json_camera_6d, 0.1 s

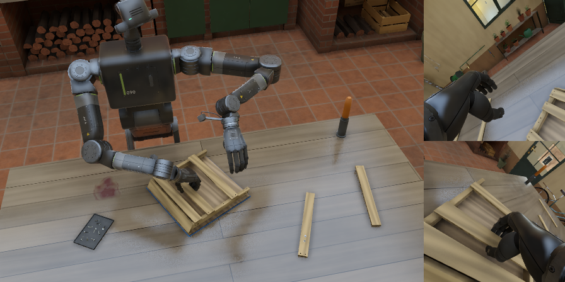R -105 195 1796, 3 73 68, 77 -45 45, 30, tips 15 23 124, 21 68 125, 4 68 125, -12 68 121, -28 64 110. L 73 91 1574, 8 88 47, -15 -46 88, 48, tips 15 -16 125, 21 -78 125, 4 -78 126, -13 -79 121, -28 -81 109. Base. Camera 1415, -4 -73 -68
{"right": {"position": [-0.105, 0.195, 1.796], "rotation": [-0.636, -0.511, 0.577, 0.771, -0.453, 0.449], "gripper": 0.030, "thumb": [0.015, 0.023, 0.124], "index": [0.021, 0.068, 0.125], "middle": [0.004, 0.068, 0.125], "ring": [-0.012, 0.068, 0.121], "little": [-0.028, 0.064, 0.110]}, "left": {"position": [0.073, 0.091, 1.574], "rotation": [-0.986, 0.135, -0.092, -0.145, -0.459, 0.876], "gripper": 0.048, "thumb": [0.015, -0.016, 0.125], "index": [0.021, -0.078, 0.125], "middle": [0.004, -0.078, 0.126], "ring": [-0.013, -0.079, 0.121], "little": [-0.028, -0.081, 0.109]}, "base": [0.000, 0.000, 0.000]}

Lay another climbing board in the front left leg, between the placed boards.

{"right": {"position": [-0.105, 0.194, 1.797], "rotation": [-0.633, -0.513, 0.580, 0.773, -0.450, 0.447], "gripper": 0.016, "thumb": [0.016, 0.036, 0.121], "index": [0.021, 0.061, 0.124], "middle": [0.004, 0.063, 0.123], "ring": [-0.012, 0.067, 0.121], "little": [-0.027, 0.064, 0.110]}, "left": {"position": [0.073, 0.091, 1.574], "rotation": [-0.986, 0.136, -0.092, -0.145, -0.459, 0.877], "gripper": 0.048, "thumb": [0.015, -0.016, 0.125], "index": [0.021, -0.078, 0.126], "middle": [0.004, -0.079, 0.126], "ring": [-0.013, -0.079, 0.121], "little": [-0.028, -0.081, 0.109]}, "base": [0.000, 0.000, 0.000]}
